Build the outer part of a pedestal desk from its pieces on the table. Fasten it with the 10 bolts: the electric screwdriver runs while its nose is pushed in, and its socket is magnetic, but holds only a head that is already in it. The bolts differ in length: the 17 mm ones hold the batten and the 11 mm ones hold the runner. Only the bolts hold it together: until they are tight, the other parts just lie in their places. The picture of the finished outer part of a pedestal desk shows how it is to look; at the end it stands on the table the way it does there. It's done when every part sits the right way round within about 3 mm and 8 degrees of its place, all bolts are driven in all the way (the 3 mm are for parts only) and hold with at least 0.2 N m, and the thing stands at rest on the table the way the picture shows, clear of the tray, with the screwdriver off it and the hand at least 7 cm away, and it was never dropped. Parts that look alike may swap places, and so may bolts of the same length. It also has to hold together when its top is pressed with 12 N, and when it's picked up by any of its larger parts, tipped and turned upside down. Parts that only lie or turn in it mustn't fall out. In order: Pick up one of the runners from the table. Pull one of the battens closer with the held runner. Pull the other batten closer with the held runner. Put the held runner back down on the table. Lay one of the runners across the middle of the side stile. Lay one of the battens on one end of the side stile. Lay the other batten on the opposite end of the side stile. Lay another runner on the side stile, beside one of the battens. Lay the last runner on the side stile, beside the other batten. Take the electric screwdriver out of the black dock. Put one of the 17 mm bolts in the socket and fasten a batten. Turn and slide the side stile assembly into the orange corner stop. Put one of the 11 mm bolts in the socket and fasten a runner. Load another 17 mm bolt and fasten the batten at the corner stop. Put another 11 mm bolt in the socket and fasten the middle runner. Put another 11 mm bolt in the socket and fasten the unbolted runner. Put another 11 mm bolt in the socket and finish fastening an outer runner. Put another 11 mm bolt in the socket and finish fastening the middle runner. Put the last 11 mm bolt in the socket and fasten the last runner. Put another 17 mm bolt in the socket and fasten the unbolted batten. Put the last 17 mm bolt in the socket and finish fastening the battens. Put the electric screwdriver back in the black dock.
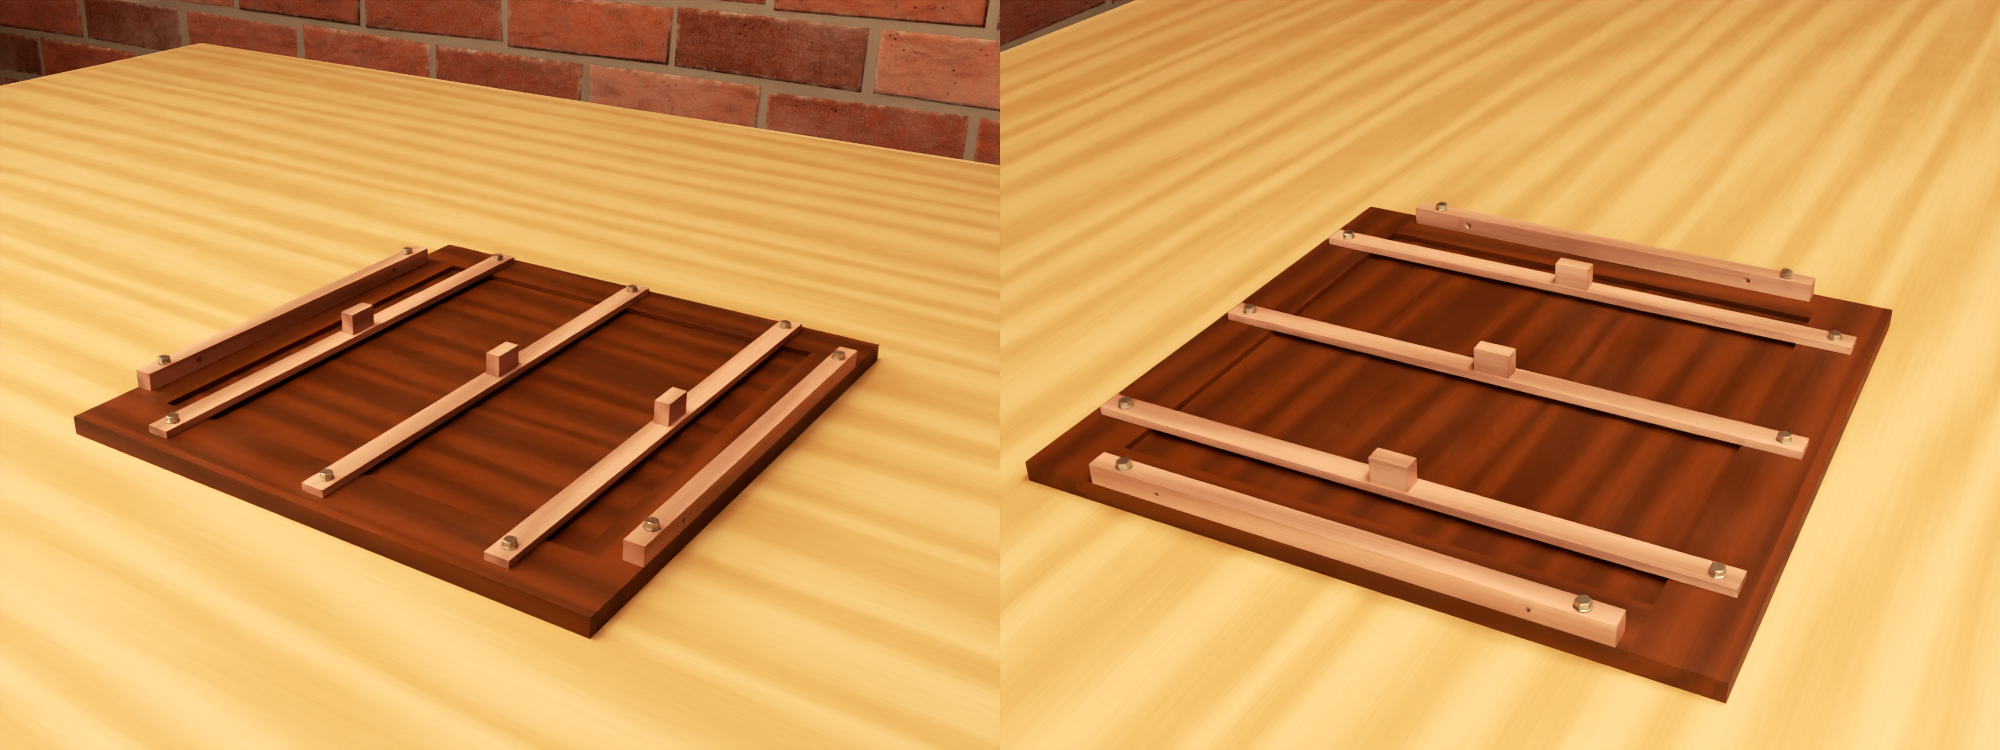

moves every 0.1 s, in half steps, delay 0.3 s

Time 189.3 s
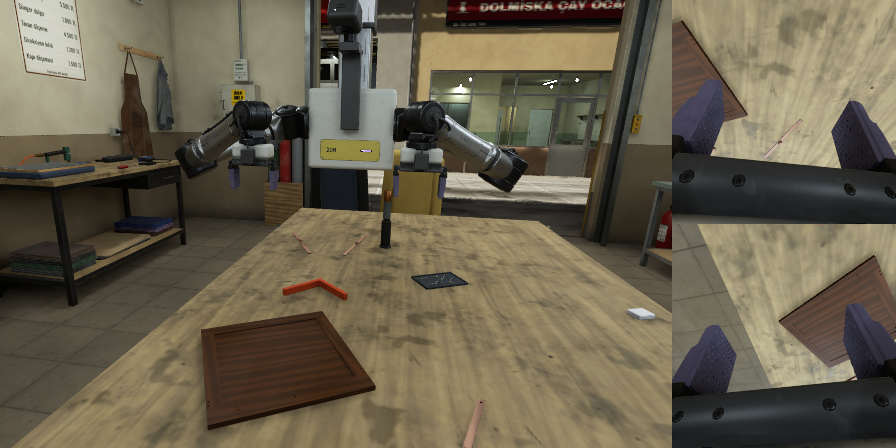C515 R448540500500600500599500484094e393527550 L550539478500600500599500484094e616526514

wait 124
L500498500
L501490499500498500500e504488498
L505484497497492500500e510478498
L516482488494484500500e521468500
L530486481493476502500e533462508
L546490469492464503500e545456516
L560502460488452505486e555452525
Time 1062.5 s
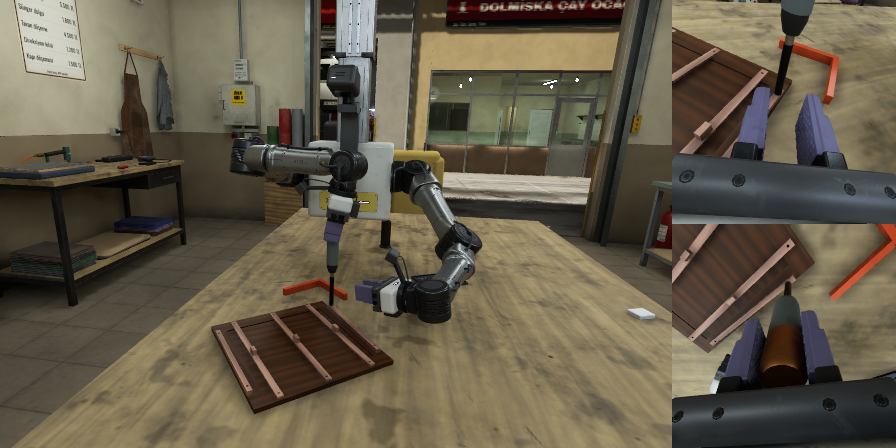C515 R498566477479598501502500600030e440522521 L517594463421514560560500580026e589580508

R500504503500536500500
R500502503500540500500
R500502503500540500500
R501502501500540500500
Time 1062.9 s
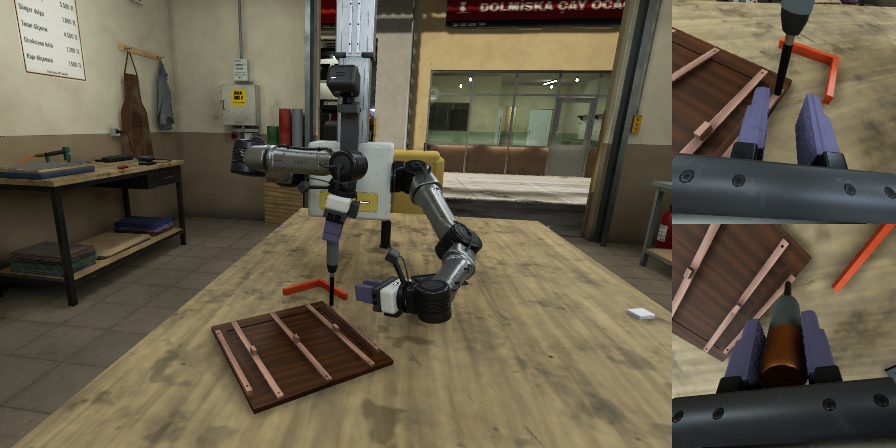C515 R498566477480598505523500597030e441523521 L517594463421514560561500580026e589580508

R501502501500538500500
R501502501500538500500
R501502501500540500500
R501502501499540499500
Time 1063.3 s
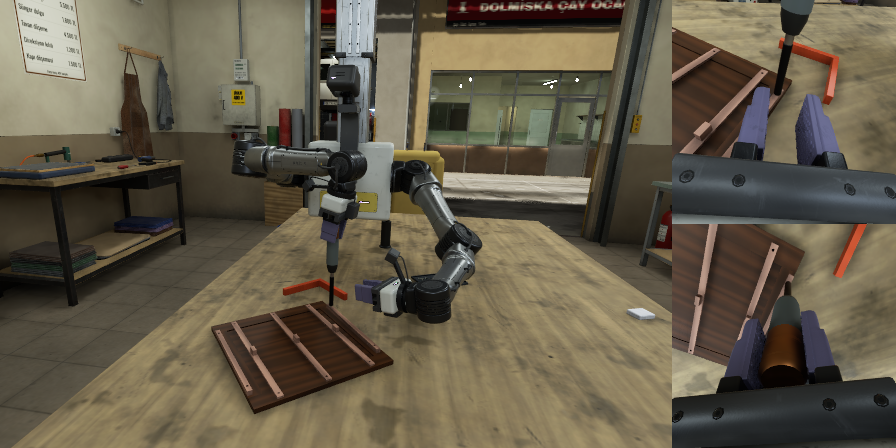C515 R498566477482598510549500587030e441524521 L517594463421514560561500580026e589580508

R501502501499538499500
R501502501499538499500
R501500501500540500500
R501502501501538499500
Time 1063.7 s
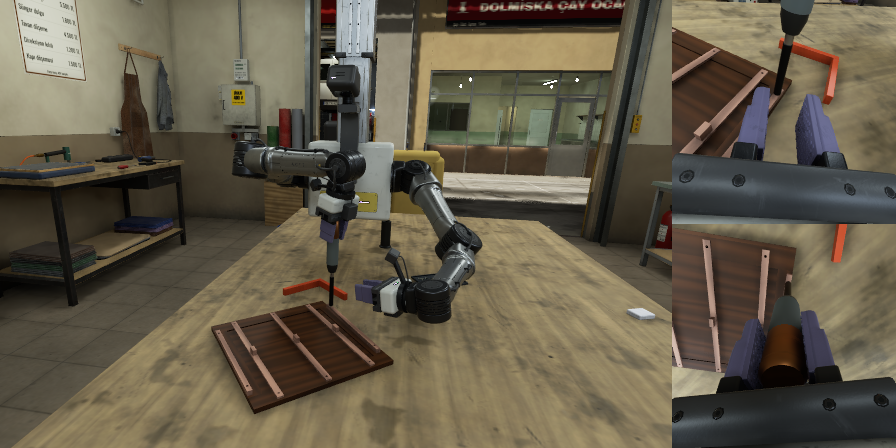C515 R499566477485598514571501570030e441524521 L517594463421514560561500580026e589580508

R500502500501536499500
R500500500500532500500
R501500501500528500500
R501502501500520500500
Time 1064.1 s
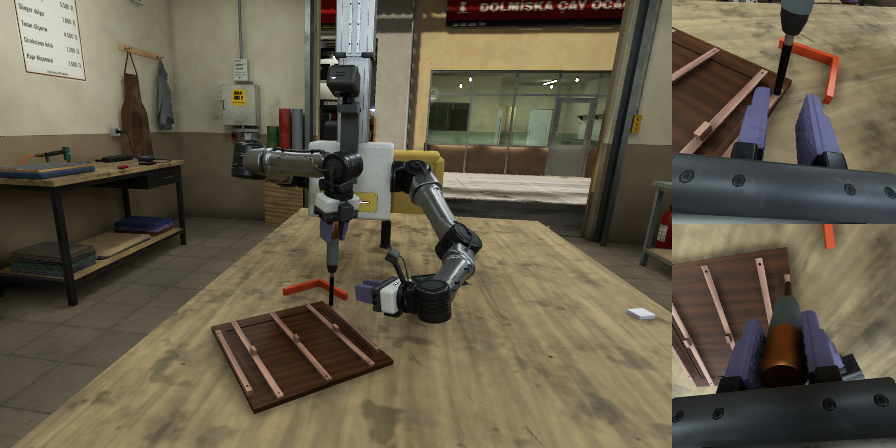C515 R499566478490598518587500548030e441525521 L517594463421514560560500580026e589580508

hold
hold
hold
hold
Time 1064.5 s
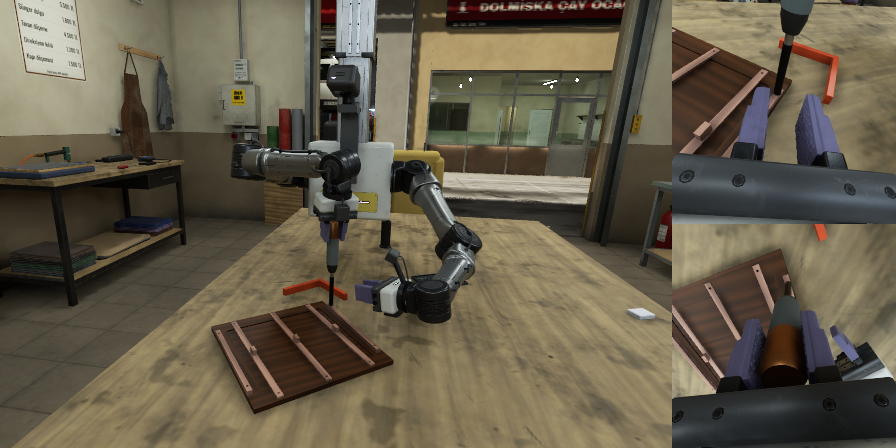C515 R499566478492598519594500535030e440525521 L517594463421514560560500580026e589580508

hold
hold
Re510632485
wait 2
R496500499500504500500
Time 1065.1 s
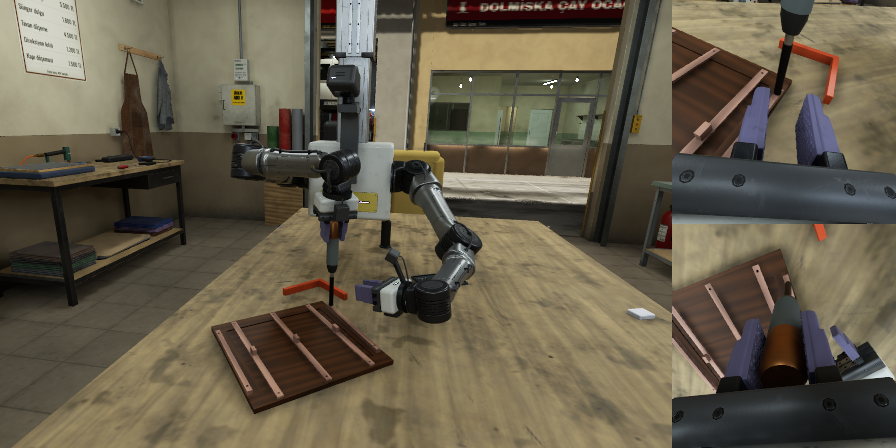C515 R499566478492598519593501536030e441531520 L517594463421514560560500580026e589580508

hold
hold
hold
hold
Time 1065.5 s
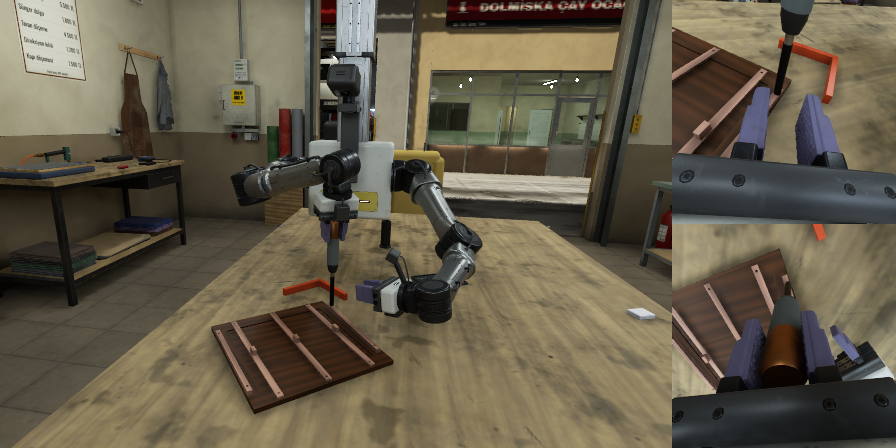C515 R499566478493598519594500535030e442542519 L517594463421514560560500580026e588580509

hold
hold
R500502500
hold
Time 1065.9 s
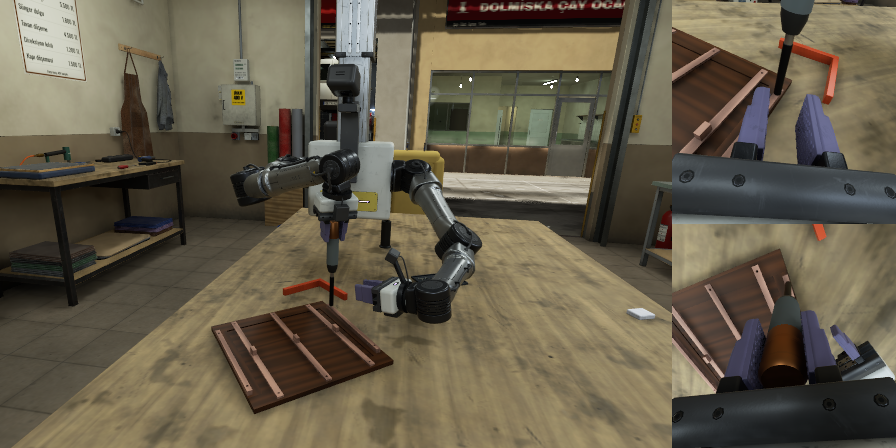C515 R499566478492598519594500535030e442542519 L517594463421514560561500580026e588580508

hold
hold
hold
hold
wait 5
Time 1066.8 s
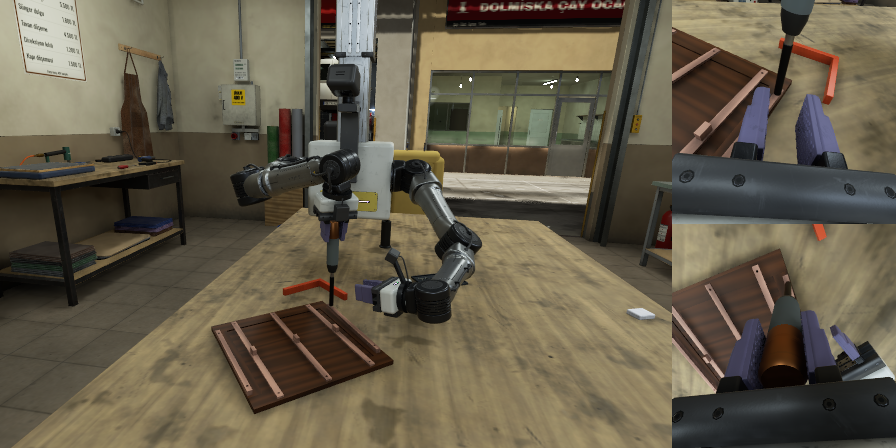C515 R499566478492598519594500535030e442542519 L517594463421514560560500580026e588580508

hold
hold
hold
hold
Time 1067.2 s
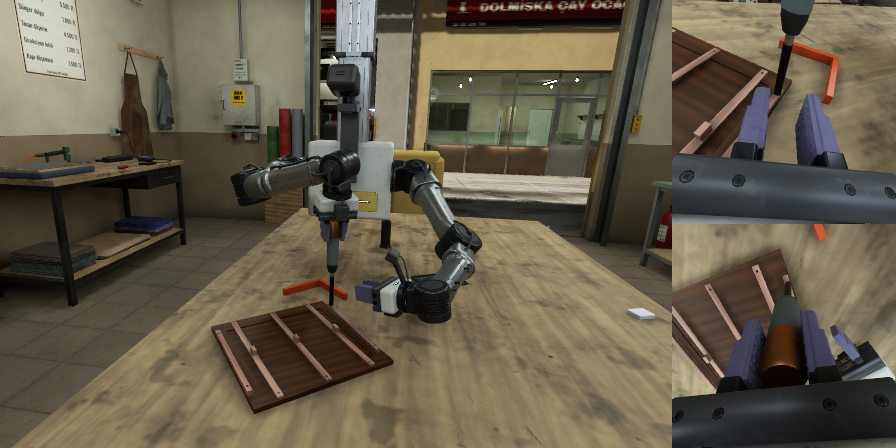C515 R499566478492598519594500535030e442542519 L517594463421514560560500580026e588580508

hold
hold
hold
hold
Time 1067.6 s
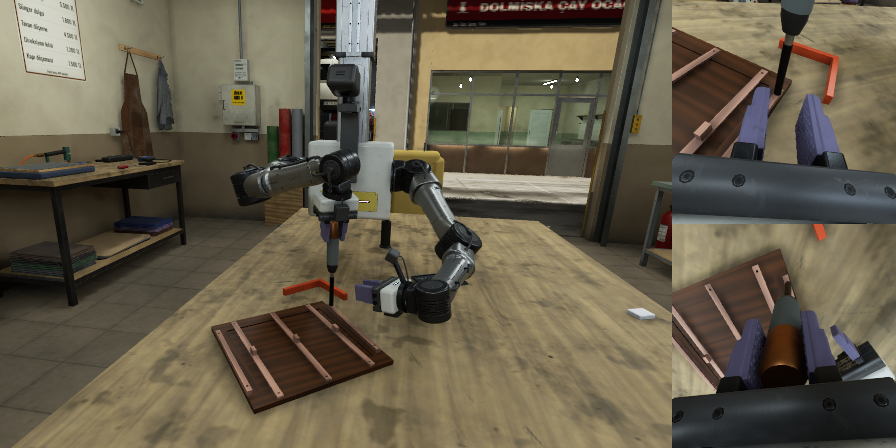C515 R499566478492598519594500535030e442542519 L517594463421514560560500580026e588580508

hold
hold
hold
hold
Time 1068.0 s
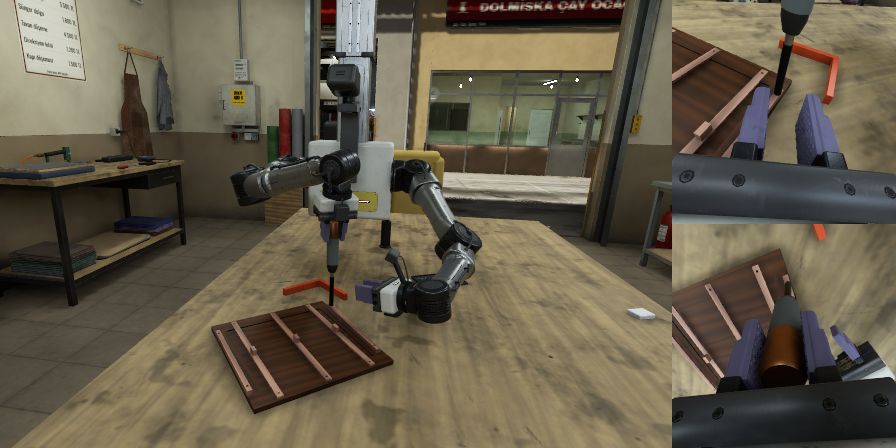C515 R499566478492598519594500535030e442542519 L517594463421514560560500580026e588580508

hold
hold
hold
hold
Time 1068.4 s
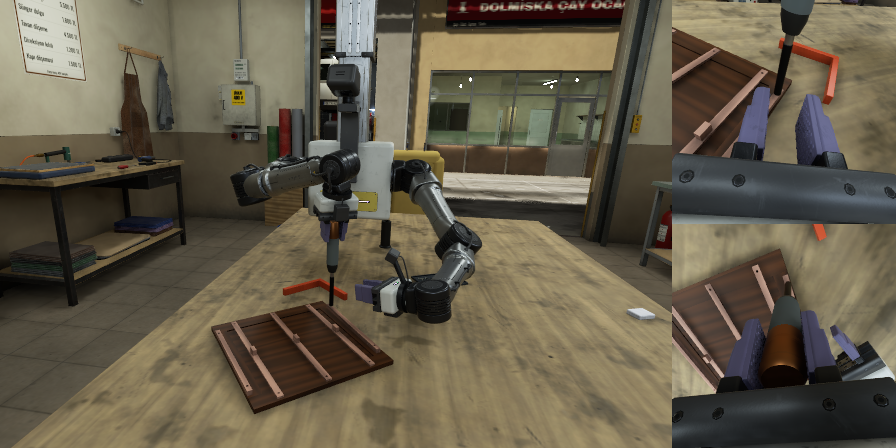C515 R499566478492598519594500535030e442542519 L517594463421514560560500580026e588580508

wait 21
R497500500
hold
R496500502
R499500501
R499500499500494500500
R499502499500486500500
R500504500500478500500
